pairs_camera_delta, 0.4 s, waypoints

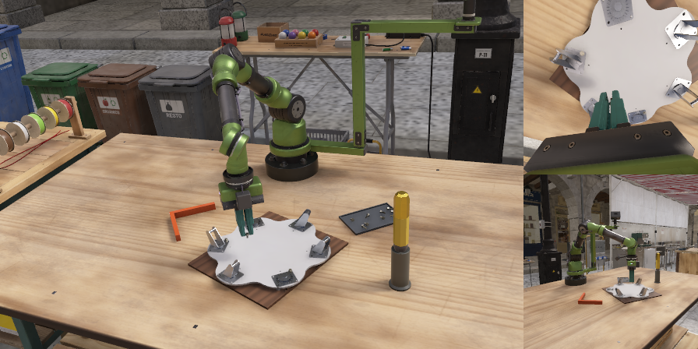R -38 128 1274, 11 89 44, 97 -19 15, 8. Camera 783, -10 -89 -45

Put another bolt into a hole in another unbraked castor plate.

position x=-43 y=+41 z=-9 rotation rx=-9.6 ry=+11.8 rz=+4.6 grip=-3
